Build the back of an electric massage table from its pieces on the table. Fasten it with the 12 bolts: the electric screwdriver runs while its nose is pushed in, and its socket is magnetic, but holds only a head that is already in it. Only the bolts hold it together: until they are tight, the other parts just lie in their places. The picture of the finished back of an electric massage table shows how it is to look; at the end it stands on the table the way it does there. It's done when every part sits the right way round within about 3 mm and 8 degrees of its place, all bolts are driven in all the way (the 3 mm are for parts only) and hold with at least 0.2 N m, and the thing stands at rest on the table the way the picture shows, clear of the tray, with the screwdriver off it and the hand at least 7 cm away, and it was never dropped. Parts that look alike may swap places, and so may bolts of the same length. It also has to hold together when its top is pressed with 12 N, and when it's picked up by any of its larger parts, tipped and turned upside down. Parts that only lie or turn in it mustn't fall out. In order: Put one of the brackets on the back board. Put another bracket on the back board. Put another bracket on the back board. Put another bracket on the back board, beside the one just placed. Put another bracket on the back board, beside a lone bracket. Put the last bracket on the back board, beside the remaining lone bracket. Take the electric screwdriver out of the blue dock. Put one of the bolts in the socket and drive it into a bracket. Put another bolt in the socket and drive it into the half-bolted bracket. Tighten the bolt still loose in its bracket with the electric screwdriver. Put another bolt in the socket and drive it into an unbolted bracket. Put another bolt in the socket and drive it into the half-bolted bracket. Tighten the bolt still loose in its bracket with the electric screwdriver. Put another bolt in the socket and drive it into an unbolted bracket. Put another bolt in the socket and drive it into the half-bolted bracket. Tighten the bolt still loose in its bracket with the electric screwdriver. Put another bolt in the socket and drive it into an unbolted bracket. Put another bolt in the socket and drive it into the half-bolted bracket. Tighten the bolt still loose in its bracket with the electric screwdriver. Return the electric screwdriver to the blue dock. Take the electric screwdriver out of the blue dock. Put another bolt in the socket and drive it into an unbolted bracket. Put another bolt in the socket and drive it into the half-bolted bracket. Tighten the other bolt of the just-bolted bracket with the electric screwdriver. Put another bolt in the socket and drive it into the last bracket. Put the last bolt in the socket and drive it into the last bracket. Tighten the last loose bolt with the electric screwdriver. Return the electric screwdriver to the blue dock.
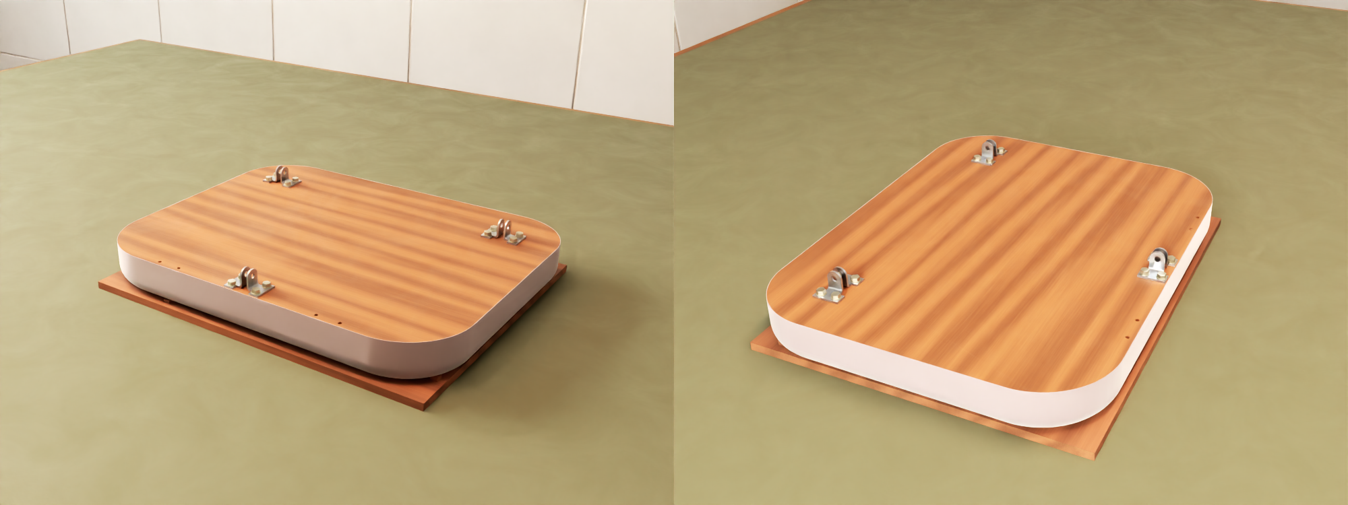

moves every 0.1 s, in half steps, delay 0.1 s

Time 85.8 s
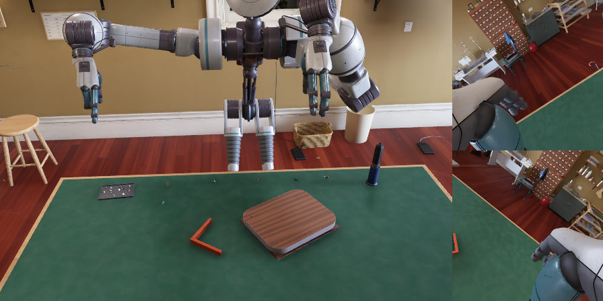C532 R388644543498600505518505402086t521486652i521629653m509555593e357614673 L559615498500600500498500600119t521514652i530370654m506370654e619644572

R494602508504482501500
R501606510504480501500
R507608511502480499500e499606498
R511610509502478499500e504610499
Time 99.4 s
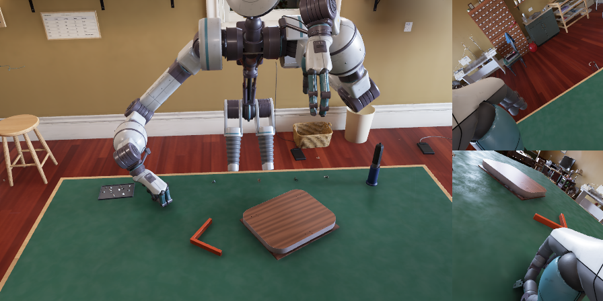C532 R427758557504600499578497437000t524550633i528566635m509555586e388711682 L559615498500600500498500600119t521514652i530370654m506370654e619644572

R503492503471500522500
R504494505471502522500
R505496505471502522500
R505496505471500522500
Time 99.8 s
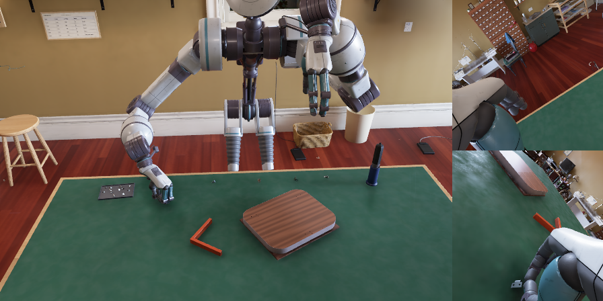C532 R427756556489598482578497437000t524550633i528566635m509555586e388712689 L559615498500600500498500600119t521514652i530370654m506370654e619644572

R504498505470500525500
R504498505470500525500
R504500505471502522500
R503500503471502522500
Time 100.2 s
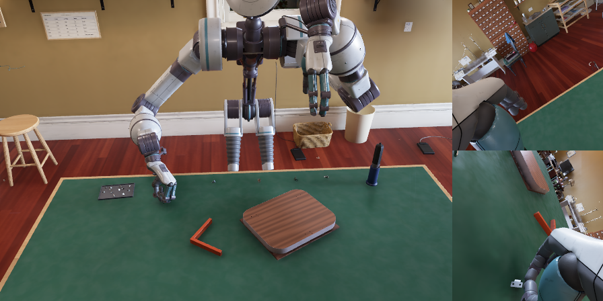C532 R427755557472587460578497438000t524550633i528566635m509555586e394716702 L559615498500600500498500600119t521514652i530370654m506370654e619644572

R504504505469500523500
R505504505470500525500
R503504503473502522500
R503504503474502520500
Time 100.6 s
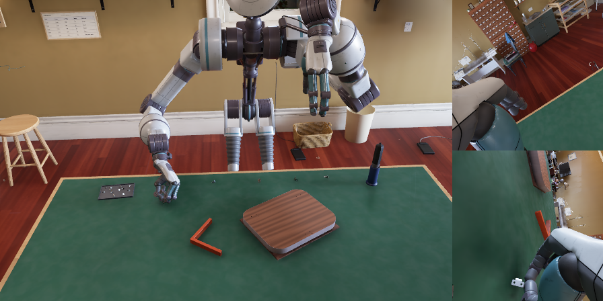C532 R427755557458572444578497438000t524550633i528566635m509555586e404722712 L559615498500600500498500600119t521514652i530370654m506370654e619644572

R502504501479500516500
R502506501487500512500
R500502500491500507500t500500499
Rt500496500i500504500m500500503
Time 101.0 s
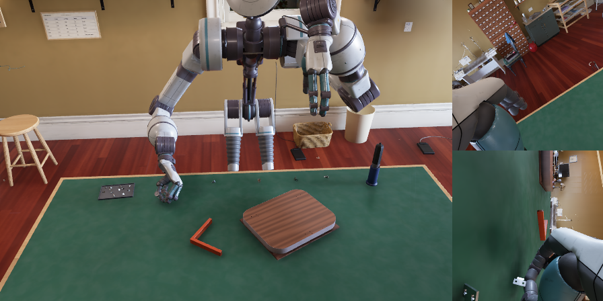C532 R427755556452560436578497438000t524550633i528566635m509555586e410725716 L559615498500600500498500600119t521514652i530370654m506370654e619644572

Rt500491500i499510500m500500506
Rt500490501i499511500m500500506
R500502500i499507500m500500504
hold
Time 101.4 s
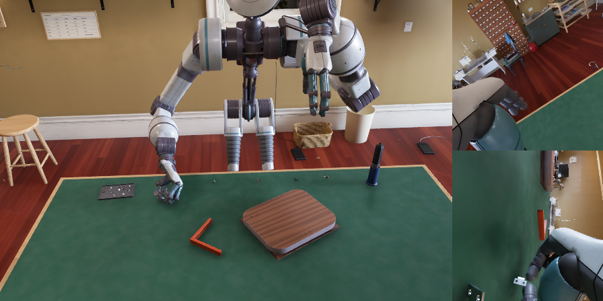C532 R427755557451559436578496438003t524541633i527576635m509554592e411725717 L559615498500600500498500600119t521514652i530370654m506370654e619644572

hold
hold
hold
hold
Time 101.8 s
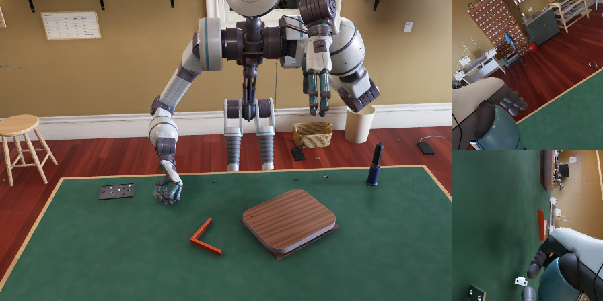C532 R427755557452559436578496438006t524539633i527577635m509554593e411725717 L559615498500600500498500600119t521514652i530370654m506370654e619644572

R500498500
R500492500
R500484500502502499500t500498500i500502500
R500478500503504495500
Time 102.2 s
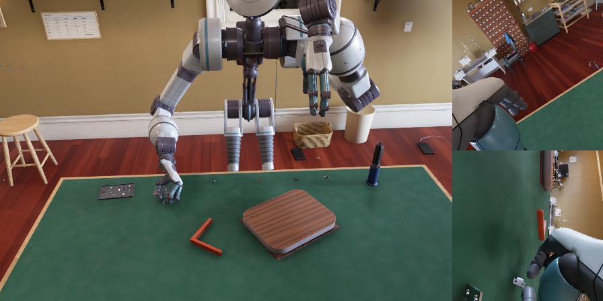C532 R427754557451559436578496438006t524539633i527577635m509554593e410725717 L559615498500600500498500600119t521514652i530370654m506370654e619644572

R500472500507508488500
R500468500513514480500
R498470499518518474500
R496478501519522472500
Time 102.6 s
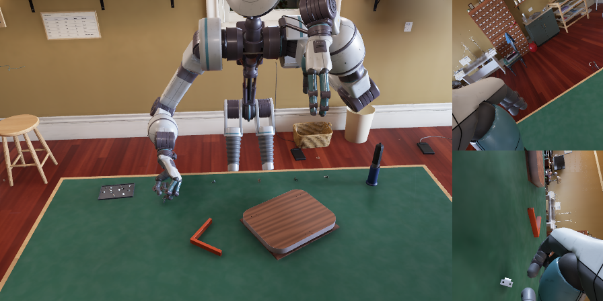C532 R427748557454568443573493432009t524538633i527579635m509554593e411726714 L559615498500600500498500600119t521514652i530370654m506370654e619644572

R499484502519524470500
R497488505517524472500
R497488505515526473500
R497492505516528475500
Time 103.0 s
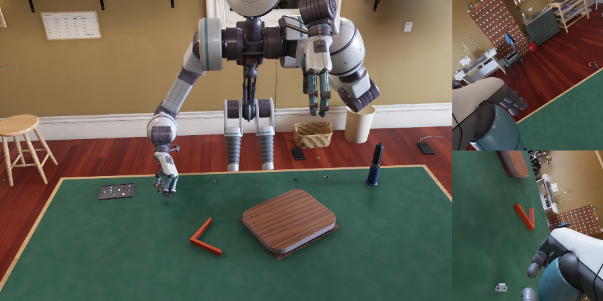C532 R427746559462584462557488418009t524538633i527579635m509554593e417732707 L559615498500600500498500600119t521514652i530370654m506370654e619644572

R497494505516530475500
R498498507515530477500
R498500507513532480500
R498500507511534480500
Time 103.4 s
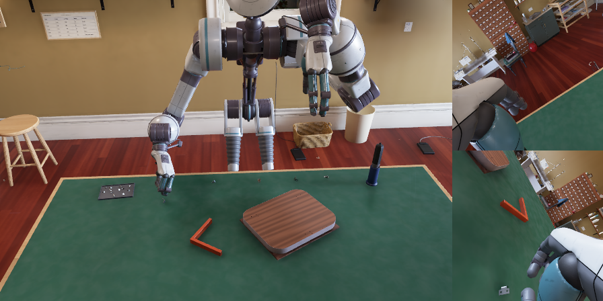C532 R427745560470592476539489409009t524538633i527579635m509554593e423736702 L559615498500600500498500600119t521514652i530370654m506370654e619644572

R498502507509534481500
R498506507508536483500
R498508507506536486500
R497508505505538486500
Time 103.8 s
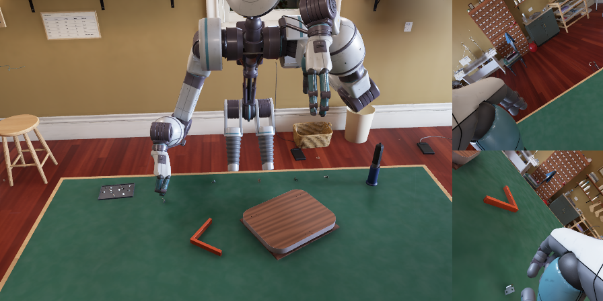C532 R427747562479597488514491401009t524538633i527579635m509554593e433741697 L559615498500600500498500600119t521514652i530370654m506370654e619644572

R497508505505538486500
R497510505503538487500
R497510505501538489500
R499512502499540490500
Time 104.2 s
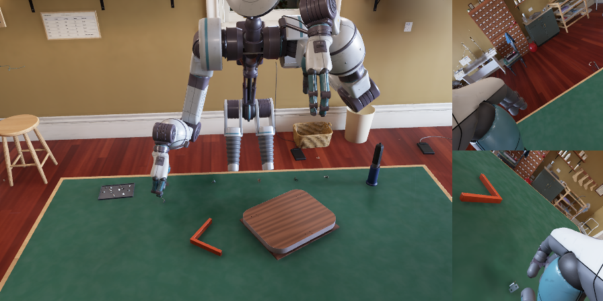C532 R426748564487599495486493401009t524538633i527579635m509554593e445745694 L559615498500600500498500600119t521514652i530370654m506370654e619644572

R499512502498540492500
R501512502496538493500
R501510502494538493500
R499512502493538496500
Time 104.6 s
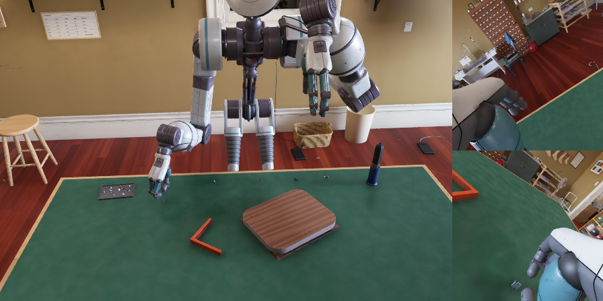C532 R426751564494600495456493411009t524538633i527579635m509554593e463749690 L559615498500600500498500600119t521514652i530370654m506370654e619644572

R499510502493534498500
R501508502496526499500
R500504500496516499500
R500504500
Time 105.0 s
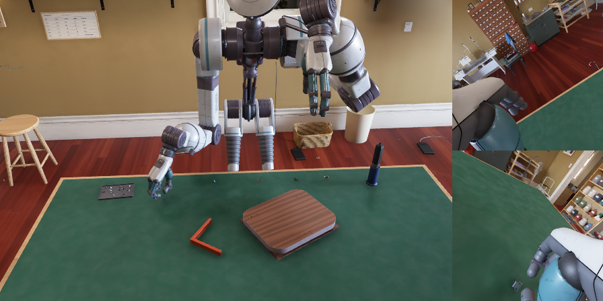C532 R426752565495600493440491420009t524538633i527579635m509554593e473750689 L559615498500600500498500600119t521514652i530370654m506370654e619644572

hold
hold
hold
Re279466555
hold
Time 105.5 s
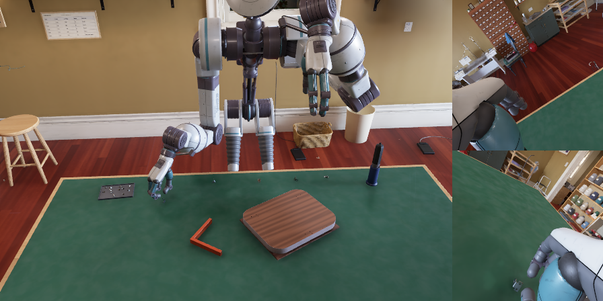C532 R426753564495600492439491421009t524538633i527579635m509554593e474750689 L559615498500600500498500600119t521514652i530370654m506370654e619644572

hold
hold
hold
hold
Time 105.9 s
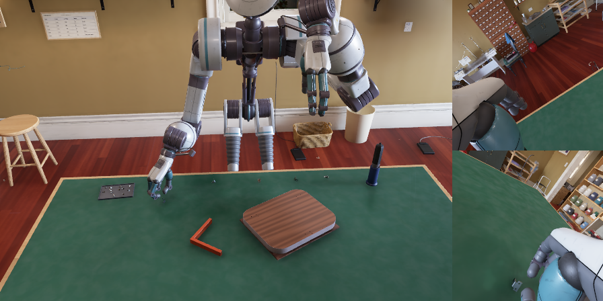C532 R426753565494600492439491421009t524538633i527579635m509554593e447745696 L558615498500600500498500600119t521514652i530370654m506370654e619644572

hold
hold
hold
hold
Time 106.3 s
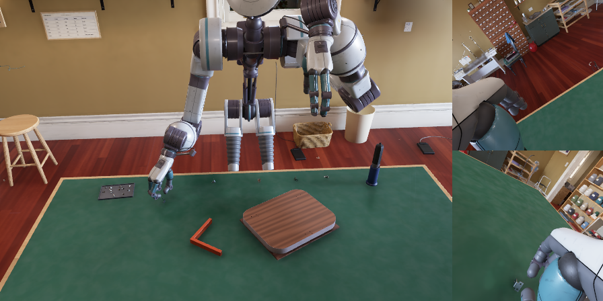C532 R426753565495600492439491421009t524538633i527579635m509554593e447745696 L559615498500600500498500600119t521514652i530370654m506370654e619644572

hold
hold
hold
hold
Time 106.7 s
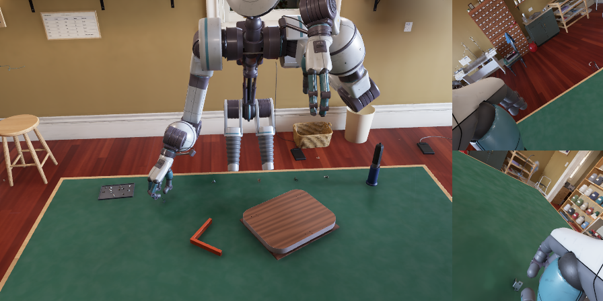C532 R426753565495600492439491421009t524538633i527579635m509554593e447745696 L559615498500600500498500600119t521514652i530370654m506370654e619644572

hold
hold
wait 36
Rt500502500i500499500
R500498500500494500500t500505500i500496500
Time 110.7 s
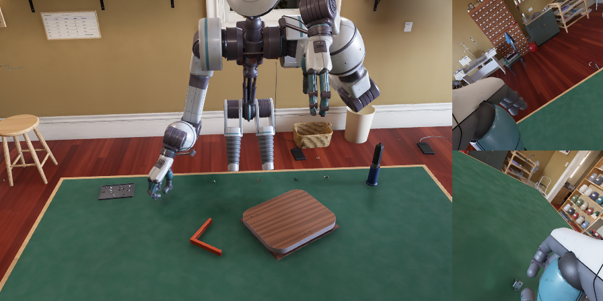C532 R426753565495600492439491421009t524538633i527579635m509554593e447745696 L559615498500600500498500600119t521514652i530370654m506370654e619644572

R500496500500486500500t500503499i500499499
R498492499502472499500t500502499i500499499m500500497
R497490497502460499500t500501499m500499496
R496488495502446499500i500499500m500500496
